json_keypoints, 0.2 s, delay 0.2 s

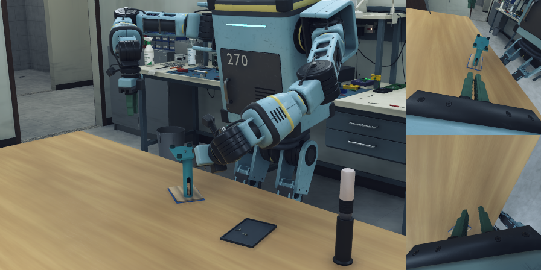R 366 -289 231, 0 0 -100, -86 -50 0, 24. L 500 204 190, -35 -81 -47, -91 41 -1, 6. Base. Camera 1469 1200 650, -67 -69 -27, -72 70 -1
{"right": {"points": [366.8, -289.3, 350.7, 385.3, -278.1, 230.6, 347.2, -300.4, 230.8]}, "left": {"points": [542.7, 300.7, 246.9, 488.3, 209.2, 190.0, 512.2, 198.6, 190.2]}, "base": [0.0, 0.0, 0.000]}

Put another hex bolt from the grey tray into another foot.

{"left": {"points": [542.6, 244.6, 235.2, 513.2, 129.2, 217.7, 532.9, 125.9, 217.7]}, "base": [-0.1, 0.1, 0.000]}
